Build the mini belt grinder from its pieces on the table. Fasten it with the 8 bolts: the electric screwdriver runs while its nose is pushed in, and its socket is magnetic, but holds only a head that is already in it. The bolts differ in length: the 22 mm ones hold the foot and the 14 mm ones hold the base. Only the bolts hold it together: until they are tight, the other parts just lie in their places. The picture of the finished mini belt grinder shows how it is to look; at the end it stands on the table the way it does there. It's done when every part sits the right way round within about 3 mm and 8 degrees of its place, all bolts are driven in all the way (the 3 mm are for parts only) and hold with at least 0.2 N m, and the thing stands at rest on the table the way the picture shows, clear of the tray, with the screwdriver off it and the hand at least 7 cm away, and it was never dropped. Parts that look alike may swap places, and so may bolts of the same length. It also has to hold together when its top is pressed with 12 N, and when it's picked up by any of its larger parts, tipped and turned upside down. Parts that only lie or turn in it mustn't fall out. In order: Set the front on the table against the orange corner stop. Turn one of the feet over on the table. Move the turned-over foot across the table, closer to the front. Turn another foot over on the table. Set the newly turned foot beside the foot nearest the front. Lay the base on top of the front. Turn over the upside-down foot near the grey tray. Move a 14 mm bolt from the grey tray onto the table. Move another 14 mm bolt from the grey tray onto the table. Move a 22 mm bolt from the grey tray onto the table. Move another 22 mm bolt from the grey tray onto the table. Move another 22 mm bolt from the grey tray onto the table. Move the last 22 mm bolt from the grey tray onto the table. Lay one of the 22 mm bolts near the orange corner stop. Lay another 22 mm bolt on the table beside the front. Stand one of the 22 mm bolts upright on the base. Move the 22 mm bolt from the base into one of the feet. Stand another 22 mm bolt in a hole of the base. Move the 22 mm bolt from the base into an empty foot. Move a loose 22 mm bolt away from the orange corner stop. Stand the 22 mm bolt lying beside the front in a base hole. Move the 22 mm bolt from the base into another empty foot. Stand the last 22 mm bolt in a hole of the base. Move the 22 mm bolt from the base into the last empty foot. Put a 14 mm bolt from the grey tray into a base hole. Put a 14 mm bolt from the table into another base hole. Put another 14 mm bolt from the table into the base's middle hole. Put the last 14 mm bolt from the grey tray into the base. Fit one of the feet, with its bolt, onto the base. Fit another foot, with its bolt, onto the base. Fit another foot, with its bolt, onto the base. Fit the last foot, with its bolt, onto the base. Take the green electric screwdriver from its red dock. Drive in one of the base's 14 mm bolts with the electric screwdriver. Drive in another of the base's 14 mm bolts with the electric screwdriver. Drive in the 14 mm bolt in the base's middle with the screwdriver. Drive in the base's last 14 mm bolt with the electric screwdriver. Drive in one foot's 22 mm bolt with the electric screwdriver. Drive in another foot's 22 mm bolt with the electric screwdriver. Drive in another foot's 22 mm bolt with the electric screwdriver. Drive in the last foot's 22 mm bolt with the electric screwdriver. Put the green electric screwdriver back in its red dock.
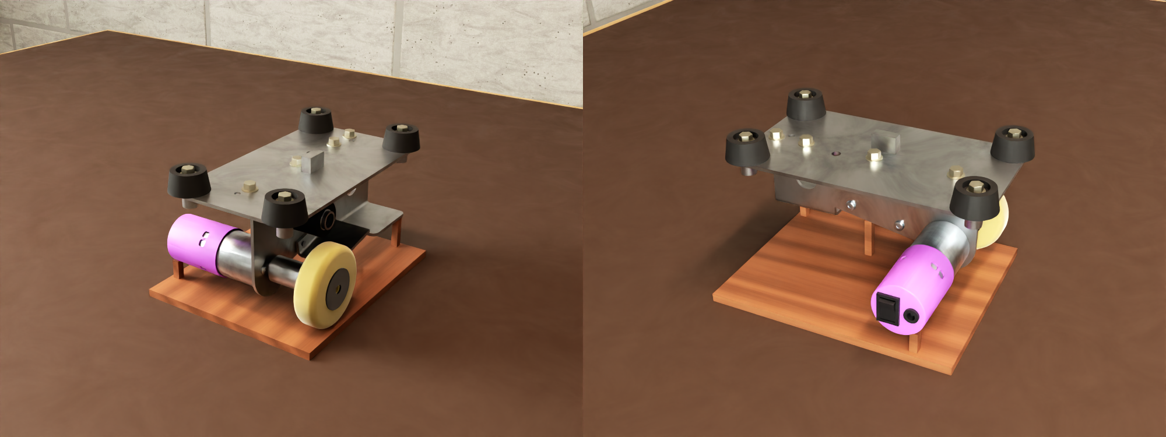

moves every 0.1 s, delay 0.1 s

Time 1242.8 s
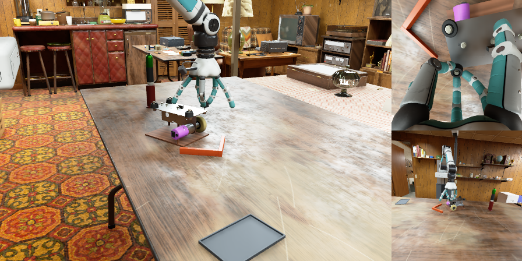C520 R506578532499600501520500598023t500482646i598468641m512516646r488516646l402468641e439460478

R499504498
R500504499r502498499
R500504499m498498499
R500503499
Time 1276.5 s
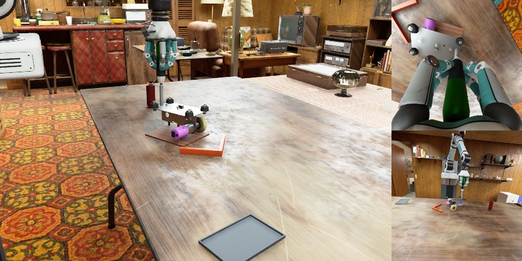C520 R469551547499600498476501597024t500477646i520506644m504518646r485510646l486485645e414422494

Rt502517490i472485487m500479490r521486485l515528485
Rt502517490i471485486m499478490r521486485l515529485
Rt502517491l515529485
Rt502517491m498478490r520485485
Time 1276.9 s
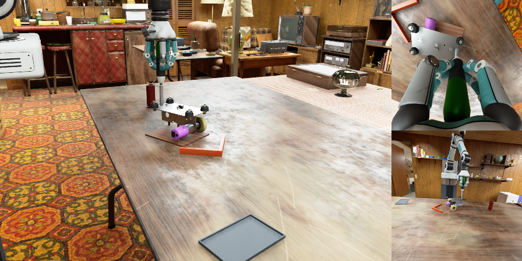C520 R469551547500600499476501597023t500477646i522502645m508517646r488512646l485488645e414422494

R498502498t502517490m497478489
R498498498t502517490m491481488r515482485l519517485
R499494497t502519490m489485490r510484489l520492491
R499491497t502519489m489486490r508484489
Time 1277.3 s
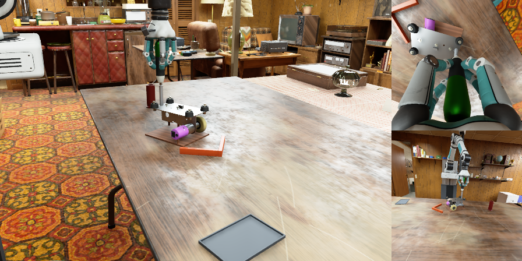C520 R468550548499600498476501597024t500475646i523496647m513513646r496515645l487509641e413422493

R500489498t502520489m490486491r506484490l517495492
R500488499t502521488m491488491r504485491
R500492499t502522488m492488492r503485492l517497490
Rt502522488i468496483
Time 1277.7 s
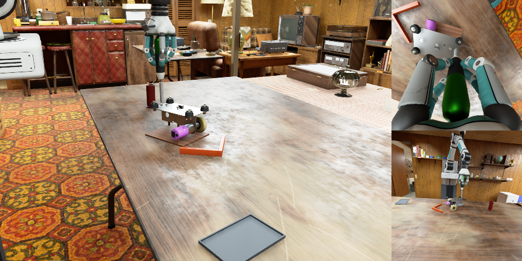C520 R468547547499600498476501597023t500473647i523494647m513512646r496513644l487506642e412421492

Rt502522489m492489492r502485492
Rt502522488r501485492l518498489
R499498498t502522488
Rt502522488r500485492
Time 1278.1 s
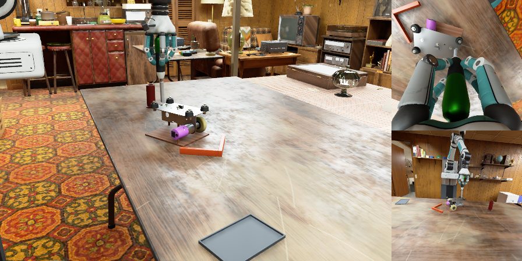C520 R468546547499600498476501597022t500473647i523494647m512512646r496513645l486505642e412421492

Rt502522489m493489493
Rt502522489r499484493
Rt502522488l519499488
Rt502522488m493490493r498484493l520499488
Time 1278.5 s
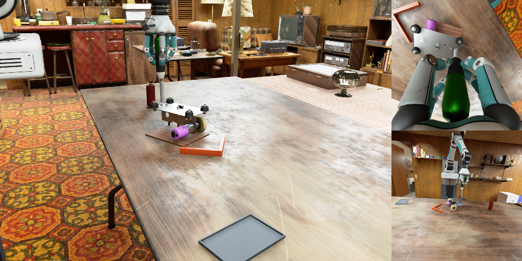C520 R468546547499600498476501597022t500473647i523495647m512512646r495513645l486505642e412420492

Rt502522488
Rt502522488r497484493
Rt502522488l520500487
Rt502522488i468496483m494490494r496484493
Rt502522488
Rt502522488r496483494
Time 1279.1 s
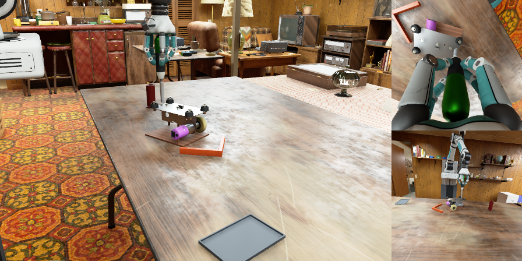C520 R468546547499600498476501597022t500473647i522495647m512512646r494512645l486505642e412420492

Rt502522488m495491494
Rt502522488r496483493l521501486
Rt502522488i469496483
Rt502522488
Rt502522488
Rt502522488
Rt502522488l522501485
Rt502522488
Rt502522488
Rt502522488
Rt502522488
Rt502522489
Rt502522488l522502484
Rt502522488
Rt502522488
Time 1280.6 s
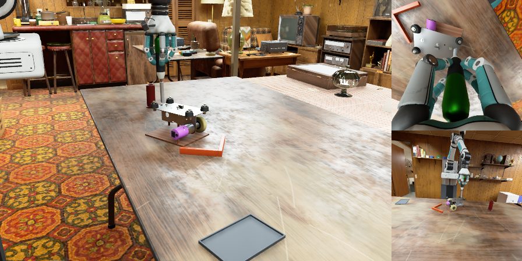C520 R468546547499600498476501597022t500473647i522495647m512512646r494512645l485505642e412420492

Rt502522488
Rt502522488l523502484
Rt502522488
Rt502522488
Rt502522488
R503497497t502522488l523502483
R508496495t502522488
R512495494t502522488
R511494494t502522488
R507495496t502522488m495492495
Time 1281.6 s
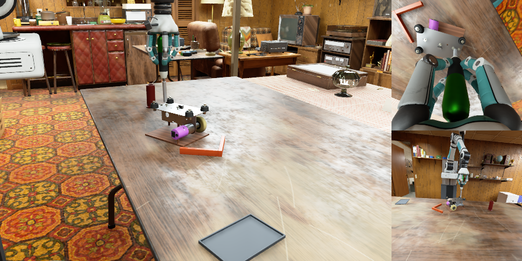C520 R471546546499600498476501597022t500473647i522495647m512512646r494512645l486505642e413421491

Rt502522488
R500498499t502522488
Rt502522488
Rt502522488
Rt502522488
